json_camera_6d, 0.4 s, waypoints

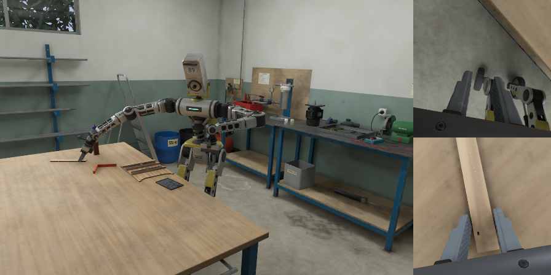R -894 155 2080, -52 84 17, -9 -25 96, 31. L 23 153 1721, -2 97 25, -92 -11 37, 27. Base. Camera 708, 3 -97 -25
{"right": {"position": [-0.894, 0.155, 2.080], "rotation": [-0.849, -0.487, -0.204, -0.087, -0.252, 0.964], "gripper": 0.031}, "left": {"position": [0.023, 0.153, 1.721], "rotation": [-0.388, 0.220, -0.895, -0.921, -0.114, 0.371], "gripper": 0.027}, "base": [0.000, 0.000, 0.000]}

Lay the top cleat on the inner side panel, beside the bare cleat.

{"right": {"position": [-0.894, 0.154, 2.080], "rotation": [-0.849, -0.487, -0.205, -0.087, -0.253, 0.964], "gripper": 0.019}, "left": {"position": [0.023, 0.153, 1.721], "rotation": [-0.388, 0.220, -0.895, -0.921, -0.114, 0.371], "gripper": 0.027}, "base": [0.000, 0.000, 0.000]}
